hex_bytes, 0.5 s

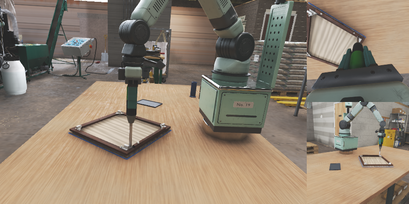R -60 210 668, -1 100 0, 12 0 -99, 35. Camera 396, 2 29 96, 100 -5 0

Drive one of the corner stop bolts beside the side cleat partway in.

7F28097C1800800800BB9
